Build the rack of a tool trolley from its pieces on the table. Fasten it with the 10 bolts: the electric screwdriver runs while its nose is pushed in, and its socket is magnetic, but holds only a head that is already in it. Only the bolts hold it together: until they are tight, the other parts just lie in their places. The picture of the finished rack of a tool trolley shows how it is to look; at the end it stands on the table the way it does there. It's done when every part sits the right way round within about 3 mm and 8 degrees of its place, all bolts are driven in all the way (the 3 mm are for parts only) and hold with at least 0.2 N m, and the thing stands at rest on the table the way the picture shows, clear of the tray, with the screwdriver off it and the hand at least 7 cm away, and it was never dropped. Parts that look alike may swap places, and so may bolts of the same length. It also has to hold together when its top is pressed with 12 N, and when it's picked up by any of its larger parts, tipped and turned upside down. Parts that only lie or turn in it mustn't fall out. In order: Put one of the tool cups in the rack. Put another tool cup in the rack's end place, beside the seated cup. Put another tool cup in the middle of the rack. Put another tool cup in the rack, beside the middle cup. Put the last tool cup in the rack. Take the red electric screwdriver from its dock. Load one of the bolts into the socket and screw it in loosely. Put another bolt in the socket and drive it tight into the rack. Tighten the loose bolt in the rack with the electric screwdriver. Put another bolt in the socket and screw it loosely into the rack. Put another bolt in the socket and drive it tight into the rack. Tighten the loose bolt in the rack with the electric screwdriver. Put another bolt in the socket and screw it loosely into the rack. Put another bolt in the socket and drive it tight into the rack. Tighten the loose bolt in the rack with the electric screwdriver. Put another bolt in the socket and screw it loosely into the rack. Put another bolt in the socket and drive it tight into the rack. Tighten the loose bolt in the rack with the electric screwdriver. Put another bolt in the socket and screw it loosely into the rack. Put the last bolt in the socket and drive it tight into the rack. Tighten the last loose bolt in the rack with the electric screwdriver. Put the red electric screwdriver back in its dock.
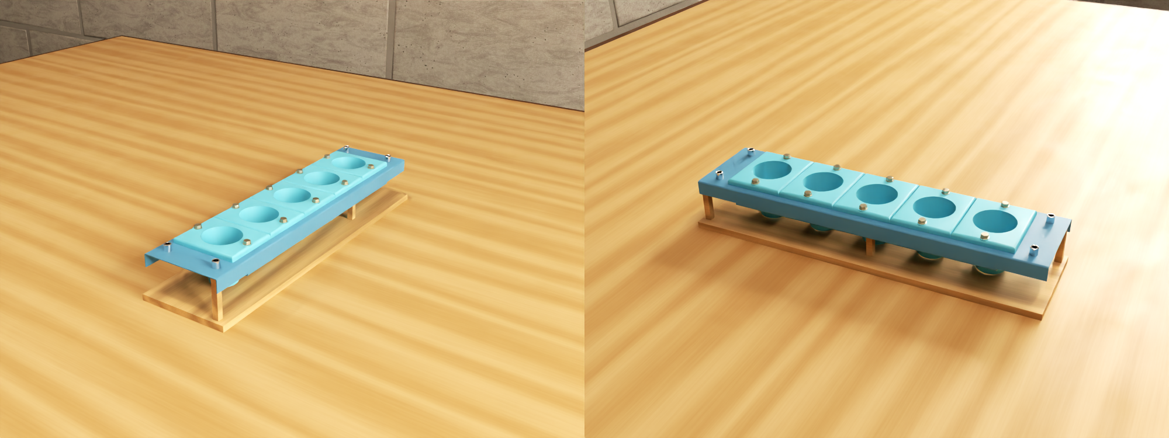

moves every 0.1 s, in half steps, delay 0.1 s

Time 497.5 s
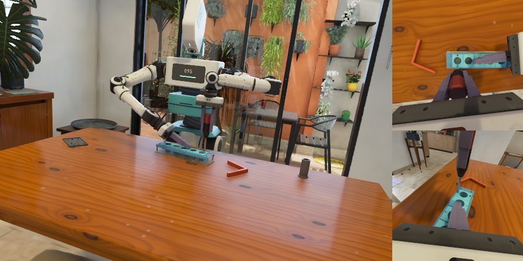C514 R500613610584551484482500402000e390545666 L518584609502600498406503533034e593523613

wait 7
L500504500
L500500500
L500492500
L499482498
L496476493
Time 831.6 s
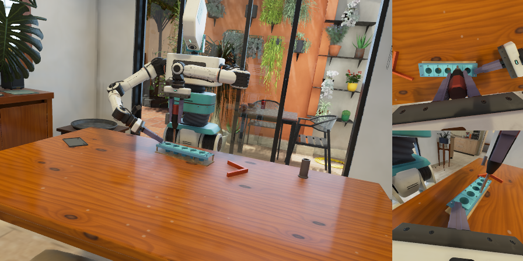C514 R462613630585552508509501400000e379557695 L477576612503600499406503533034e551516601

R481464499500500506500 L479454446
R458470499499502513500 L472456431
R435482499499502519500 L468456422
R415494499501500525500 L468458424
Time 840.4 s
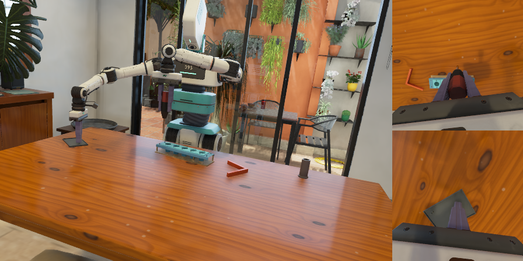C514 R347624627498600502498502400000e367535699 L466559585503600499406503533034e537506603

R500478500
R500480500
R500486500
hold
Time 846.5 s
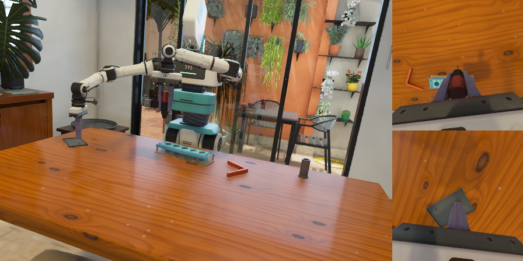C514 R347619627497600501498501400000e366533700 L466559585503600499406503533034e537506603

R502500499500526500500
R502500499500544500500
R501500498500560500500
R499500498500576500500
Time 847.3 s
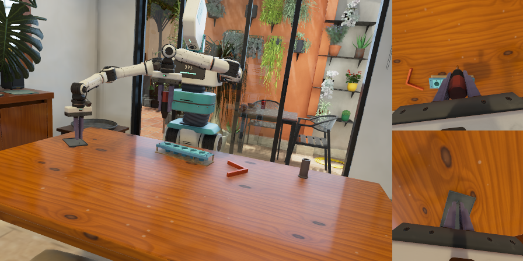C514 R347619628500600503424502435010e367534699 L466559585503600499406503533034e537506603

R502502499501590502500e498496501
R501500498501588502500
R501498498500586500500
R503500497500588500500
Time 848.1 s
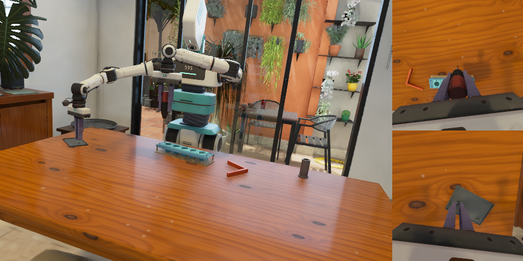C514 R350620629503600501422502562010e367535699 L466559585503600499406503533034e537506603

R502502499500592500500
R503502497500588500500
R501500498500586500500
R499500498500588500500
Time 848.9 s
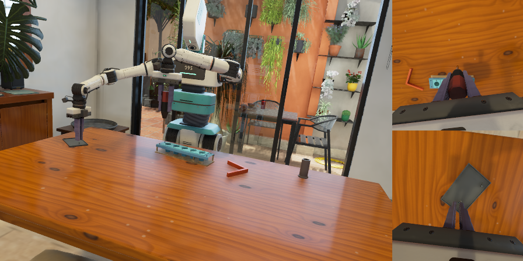C514 R353620626502600497546502589010e368537698 L466559585503600499406503533034e537506603

R501500498500588500500
R502500499500578500500
R502500499500562500500
R500500500500544500500
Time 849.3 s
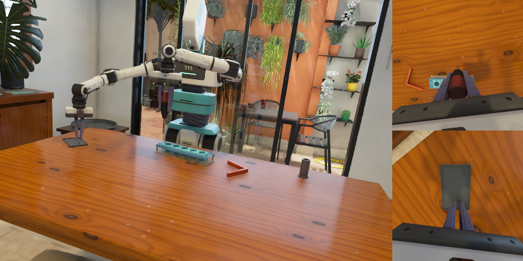C514 R353620624499600496591502542010e368538698 L466559585503600499406503533034e537506603

R500500500500528500500
hold
R500500500500502500500
hold
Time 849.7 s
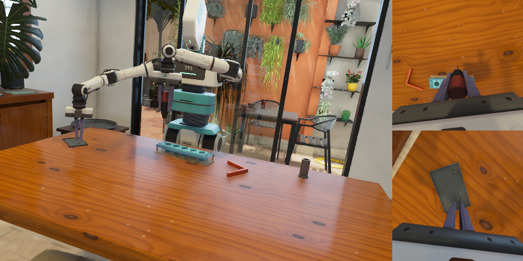C514 R353620623499600497598502520010e368538698 L466559585503600499406503533034e537506603

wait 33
R500502500
R500504500500498500500
R501506502500496500500
R501510502500496500500
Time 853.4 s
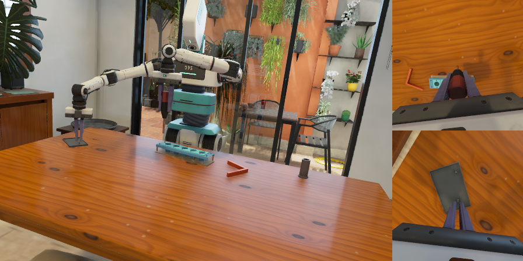C514 R353621623499600497598502521010e369538697 L466559585503600499406503533034e537506603

R500512500500494500500
R502510499
R502510499500498500500
R499510498500498500500
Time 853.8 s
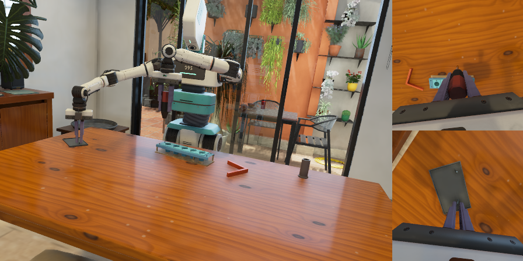C514 R353623624499600497597502524010e369539697 L466559585503600499406503533034e537506603

R499508498
R500506500
R501506502
R500506500
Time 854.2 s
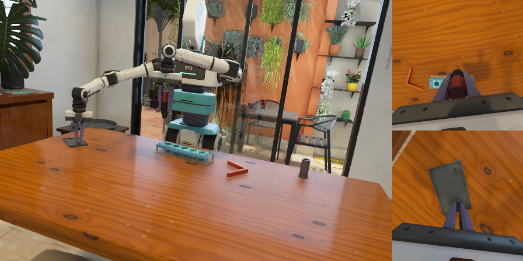C514 R353625624499600497597502525010e369540696 L466559585503600499406503533034e537506603

R500506500
R500506500
R500504500500500500490
hold
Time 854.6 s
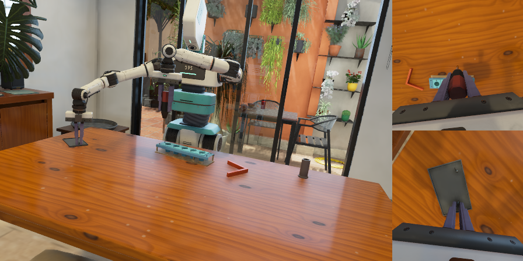C514 R353626623499600497597502525010e370540696 L466559585503600499406503533034e537506603

hold
hold
hold
hold
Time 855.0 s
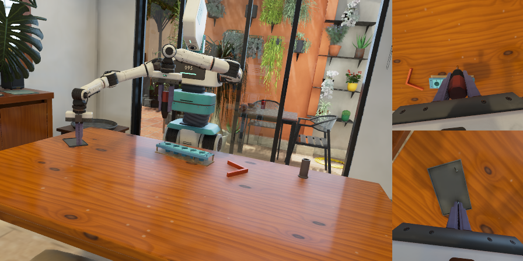C514 R353626623499600497597502525002e370540696 L466559585503600499406503533034e537506603

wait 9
R499502502
R499494502
R500482500499498498500
R507466496497492497500
R521462492496480493500e492480508
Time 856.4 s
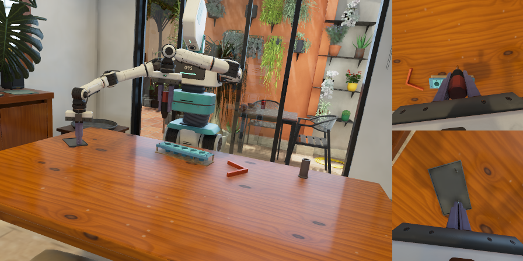C514 R353624624500600497597501526002e369540697 L466559585503600499406503533034e537506603

R537468485492462488500
R553478481487444483500
R568486477480430479500
R576490475473424478500
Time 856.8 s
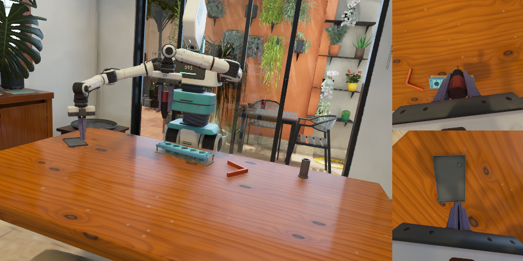C514 R361617621510599492586496551002e368537699 L466559585503600499406503533034e537506603

R577492472469422479500
R578492474466422482500
R578492474460424484500
R576490475456426485500
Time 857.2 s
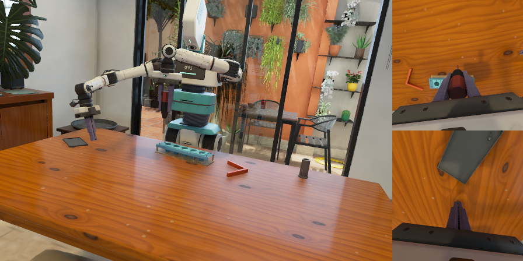C514 R379615617532593482542503591002e368540700 L466559585503600499406503533034e537506603

R578490474453428486500
R578490474447430490500
R578488476444434493500
R577488477442436493500
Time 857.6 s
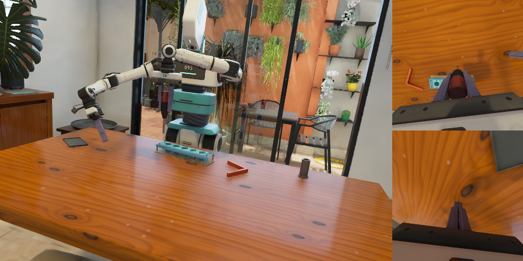C514 R395613612553581474491535593002e370545701 L466559585503600499406503533034e537506603

R574488475438438494500
R572490474435444497500
R570488474435450497500
R568488477434454500500
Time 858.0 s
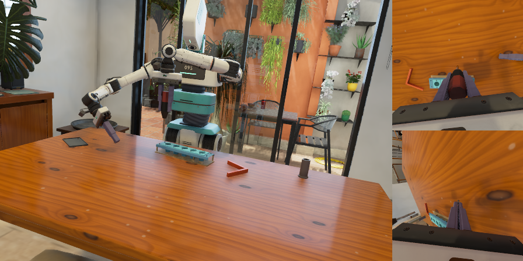C514 R409611607567568469459568561002e373552701 L466559585503600499406503533034e537506603

R570488476430456501500
R574486475426458502500
R574486475422462503500
R574486475418466504500
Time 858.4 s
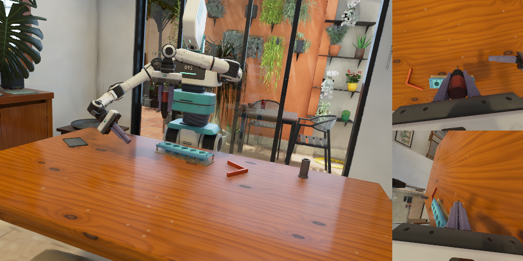C514 R426609601580548464447585495002e380561700 L466559585503600499406503533034e537506603

R573486478418470504500
R571486478417476507500
R570486476415480507500
R570486476417484507500
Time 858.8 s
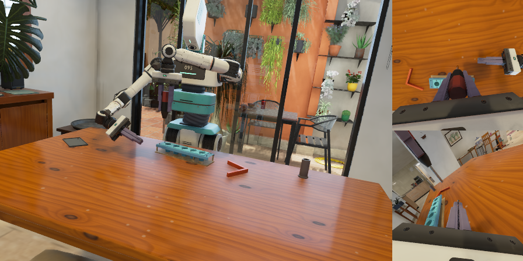C514 R442606594588527460452560436002e391571697 L466559585503600499406503533034e537506603

R568488477423490507500
R565490480437494505500
R557488480455498504500
R548490480472500504500
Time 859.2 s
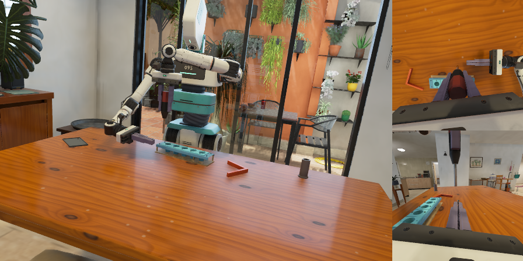C514 R457603587591507458458513410002e404577691 L466559585503600499406503533034e537506603

R539494483
R529496486496500501500
R520496490
R511498495
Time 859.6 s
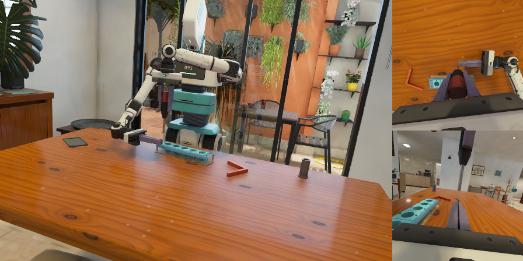C514 R466601583591503458458501409002e410579687 L466559585503600499406503533034e537506603

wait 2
R500500500
hold
R500500500500498500509
hold
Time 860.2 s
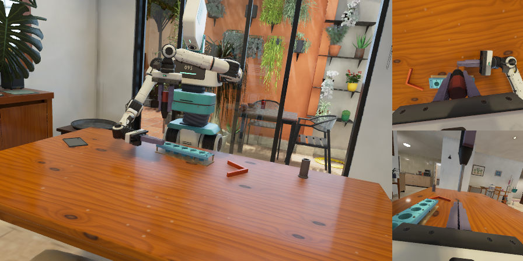C514 R468601582591503458458500409002e411579687 L466559585503600499406503533034e537506603

hold
hold
hold
hold
hold
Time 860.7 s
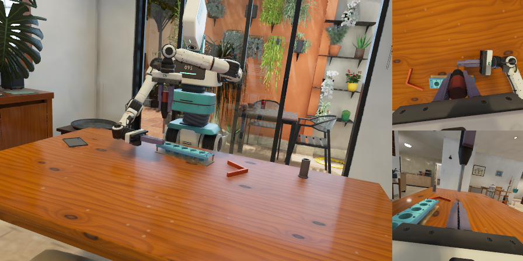C514 R468601582591503458458500409002e411578686 L466559585503600499406503533034e537506603

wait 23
L500502500
L498510499
L498518499
L498520499
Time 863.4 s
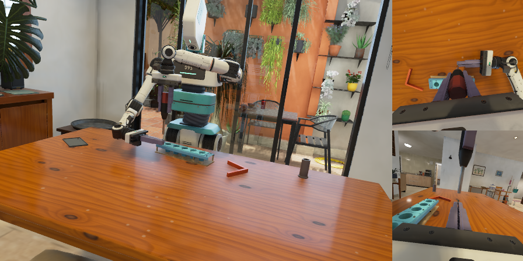C514 R468601582591503458458500409002e411578686 L466560585503600499406503533034e537507603

L498516499
L498510501
R500498500 L498506501
L500506500
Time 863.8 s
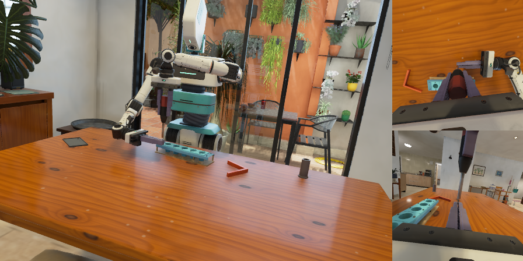C514 R468601582591503458458500409002e411578686 L465564585503600499406503533034e537509603

L500506500
L500506500
L500506500
R502496499499500498509 L500508500
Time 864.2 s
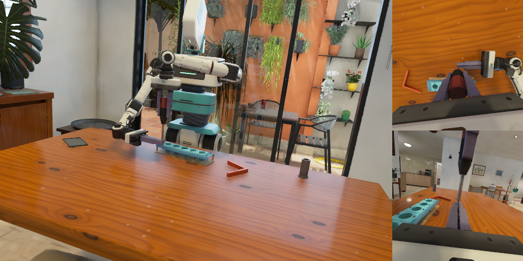C514 R468601582591503458458501409003e411578686 L465566585503600499406503533034e537510603

L500508500
L501506502
hold
R500494500 L502500499
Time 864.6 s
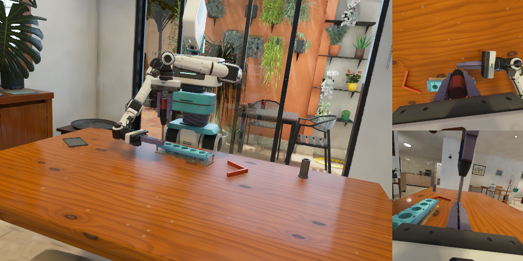C514 R468601582591503458458501409003e411578686 L465567585503600499406503533034e537510603

L502496499
L504496499
hold
L502502499
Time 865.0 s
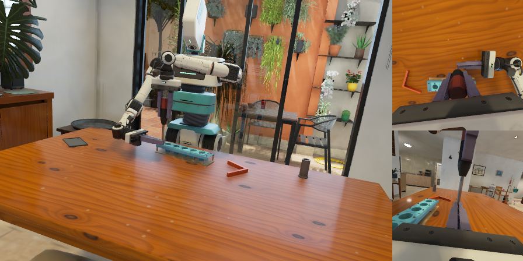C514 R468601582591503459458501409003e411578686 L466566584502600499406502533034e537510602

L502506499
L502508499
L502510499
L502512499
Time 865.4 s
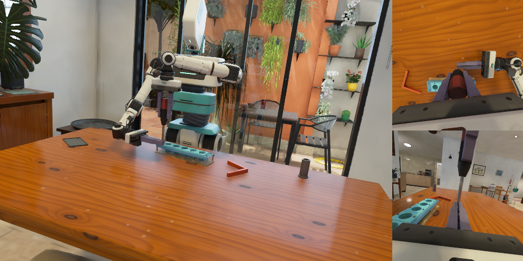C514 R468601582591503458458501409003e411578686 L466567584502600500406502533034e538510602

hold
L501508502
hold
hold
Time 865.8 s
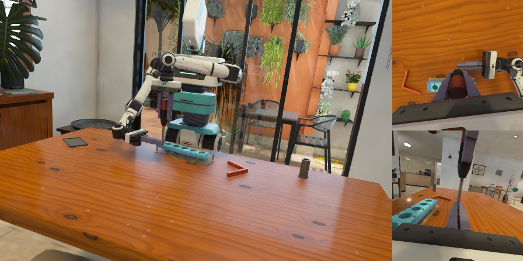C514 R468601582591504458458501409003e411578686 L466568584502600499406503533034e538511602

hold
hold
R500500500500500500500 L500498500500500500500
hold
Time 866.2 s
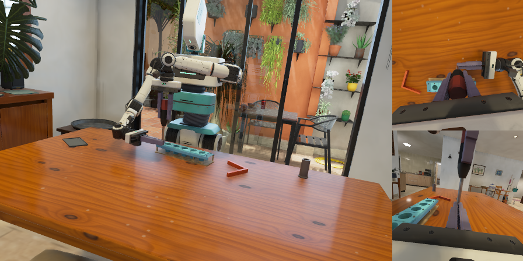C514 R468601582591503458458501409003e411578686 L466568584502600499406502533034e538511602

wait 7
R500496500
hold
hold
hold
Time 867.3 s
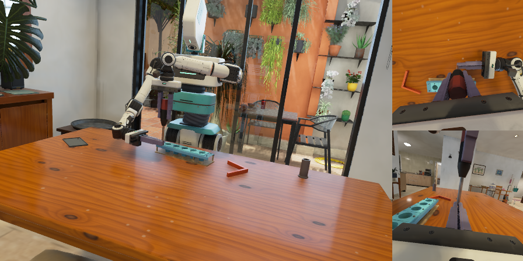C514 R468601582591504458458501409003e411578686 L466567584502600499406502533034e538511602

R501498502499500498514
R501498502499500498513
hold
hold
hold
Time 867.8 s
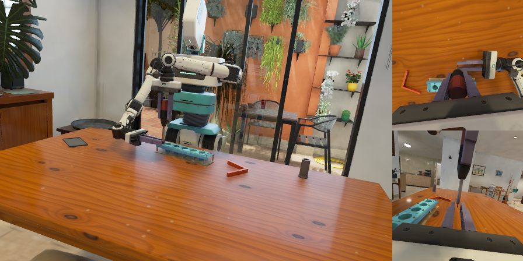C514 R468600582591503458458501409017e411578686 L466568584502600499406503533034e538511602

hold
R500502500
hold
hold
hold
